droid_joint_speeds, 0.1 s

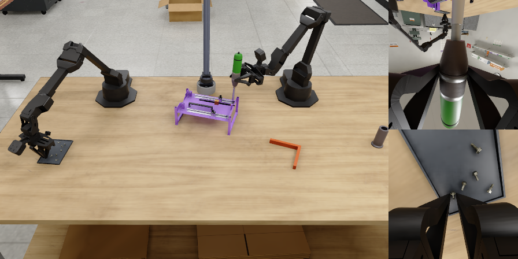R joints -24 38 73 0 69 1, 528 -680 15, 0 0 -100, 42 91 0, 9. L joints 64 -11 151 1 -55 0, 239 117 218, 46 -88 8, 89 46 -1, 36. Camera 1519 -42 956, -78 -1 -63, -1 100 -1

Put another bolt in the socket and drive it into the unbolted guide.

[0.04, 0.00, 0.00, -0.01, 0.00, 0.00, 1.00, 0.00, 0.00, 0.00, 0.00, 0.00, 0.00, 0.60]
